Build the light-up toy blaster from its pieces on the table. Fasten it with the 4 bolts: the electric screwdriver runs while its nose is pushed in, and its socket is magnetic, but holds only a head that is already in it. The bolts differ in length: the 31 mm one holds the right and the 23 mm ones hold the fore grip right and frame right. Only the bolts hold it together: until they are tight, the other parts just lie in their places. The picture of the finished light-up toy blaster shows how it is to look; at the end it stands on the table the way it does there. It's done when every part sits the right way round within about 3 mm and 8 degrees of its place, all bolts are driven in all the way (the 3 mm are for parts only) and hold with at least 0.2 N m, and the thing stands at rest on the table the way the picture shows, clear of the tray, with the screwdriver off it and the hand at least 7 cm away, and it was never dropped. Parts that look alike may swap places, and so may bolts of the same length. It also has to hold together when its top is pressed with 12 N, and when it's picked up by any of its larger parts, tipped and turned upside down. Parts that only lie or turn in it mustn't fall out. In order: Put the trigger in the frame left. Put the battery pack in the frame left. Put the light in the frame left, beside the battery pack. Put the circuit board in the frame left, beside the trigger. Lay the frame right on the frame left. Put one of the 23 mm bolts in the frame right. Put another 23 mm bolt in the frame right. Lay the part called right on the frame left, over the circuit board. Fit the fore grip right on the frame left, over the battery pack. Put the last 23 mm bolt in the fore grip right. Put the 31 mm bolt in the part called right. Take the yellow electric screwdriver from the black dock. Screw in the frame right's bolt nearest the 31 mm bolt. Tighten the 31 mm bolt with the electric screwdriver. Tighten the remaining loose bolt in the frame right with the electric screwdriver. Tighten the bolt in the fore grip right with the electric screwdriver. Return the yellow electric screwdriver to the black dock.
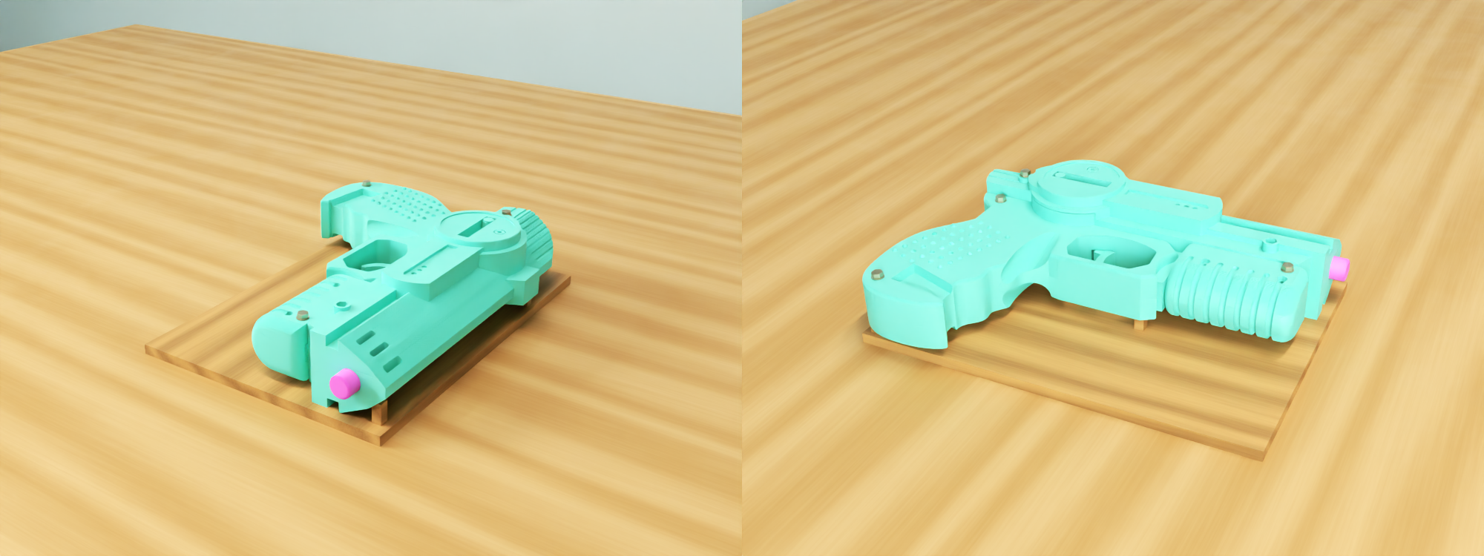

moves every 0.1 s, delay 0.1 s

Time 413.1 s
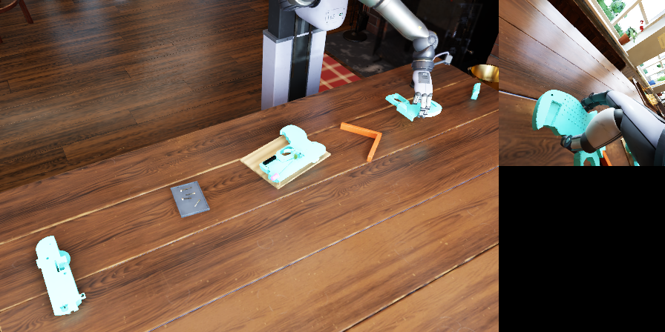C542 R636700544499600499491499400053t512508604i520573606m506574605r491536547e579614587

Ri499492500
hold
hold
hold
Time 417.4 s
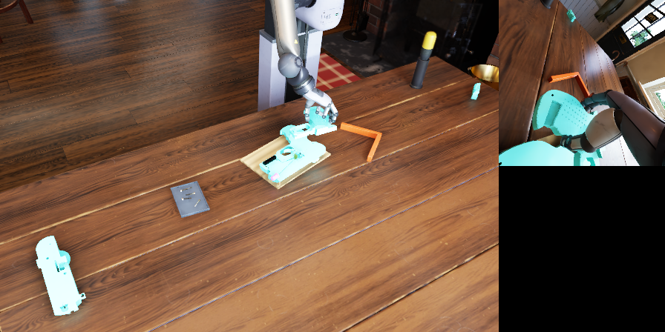C542 R554699528501600493599498489053t512508605i520573606m505574605r491536547e523603583

R470505493500482501500e506518487
R475511495500486501500
R483516496499490500500
R491518499
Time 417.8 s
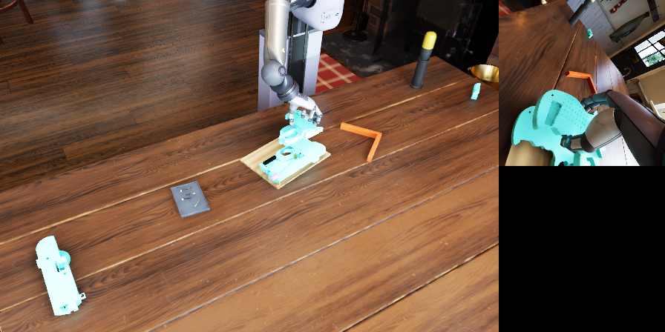C542 R543701526502600493599499512053t512508605i520573606m505574605r491536547e525609579

R497515500
hold
hold
hold
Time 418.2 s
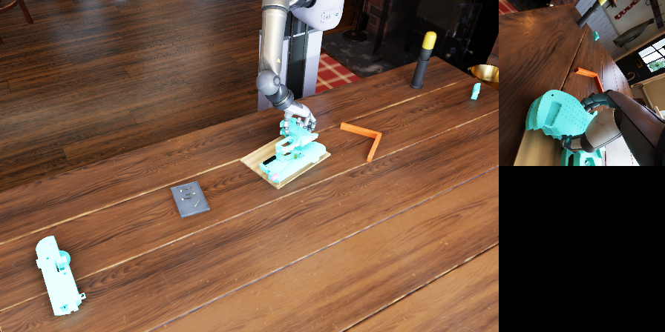C542 R541707525502600493599499517053t512508605i520573606m505574605r491536547e524613577

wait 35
R501499501
R502502502499499500500
R503506502497499501500
R503507502497499501500
